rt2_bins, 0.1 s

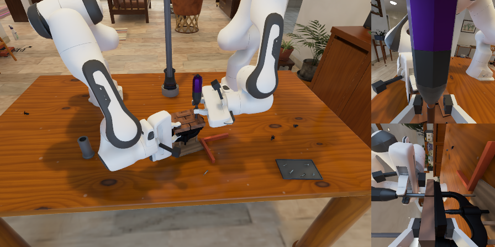R 495 23 133, -52 86 0, 0 0 -100, 34. L 450 95 207, 4 -100 -3, -99 -5 11, 30. Camera 1118 3 669, -78 6 -63, 7 100 1

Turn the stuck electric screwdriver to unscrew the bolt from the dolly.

0 128 128 128 128 128 128 255 128 128 128 126 127 107 158
